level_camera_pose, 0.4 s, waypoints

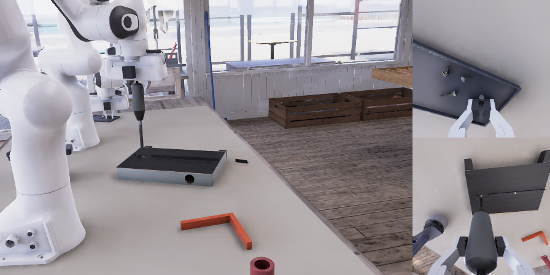R -224 221 1183, 0 100 0, 94 0 -34, 38. L -501 470 1839, 0 100 0, 99 0 16, 4. Camera 486, -1 31 95, 100 4 0
R444555546500600500594500466038 L375618710500600500599500516004

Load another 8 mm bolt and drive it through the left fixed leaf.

R444555546500600500594500466000
